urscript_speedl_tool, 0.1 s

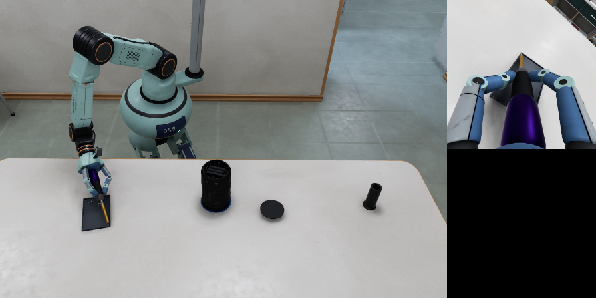R -432 1053 946, 37 44 -82, -92 4 -40, 22, tips 0 -18 146, 17 11 146, -15 9 146. Base. Camera 1109, 1 66 75, 100 -1 0

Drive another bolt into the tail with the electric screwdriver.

speedl(in_tool([0.006, 0.005, 0.007, 0.01, 0.01, -0.63]), a=5)
rq_move(213)
set_thumb([0.000, 0.000, 0.000])
set_index([0.000, 0.000, 0.000])
set_middle([0.000, 0.000, 0.000])
set_base([0.000, 0.000, 0.00])
